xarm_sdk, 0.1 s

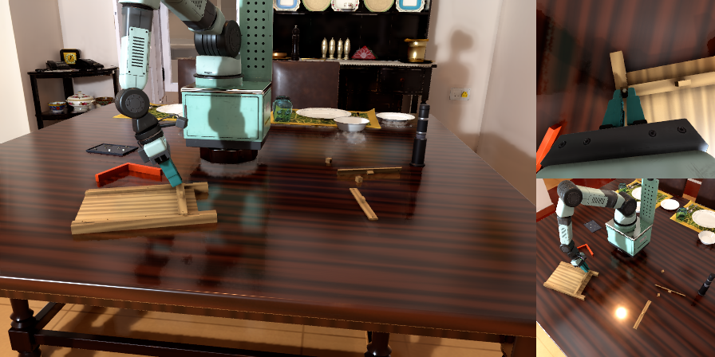R 372 -64 39, -15 38 -91, 94 34 -1, 11. Camera 1436 313 429, -94 -12 -33, -13 99 1
arm.set_servo_cartesian([372.4, -63.6, 39.4, -179.4, -24.2, 109.9])
arm.set_gripper_position(102)

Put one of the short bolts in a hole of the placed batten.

arm.set_servo_cartesian([372.6, -63.7, 39.5, -179.4, -24.2, 109.9])
arm.set_gripper_position(192)
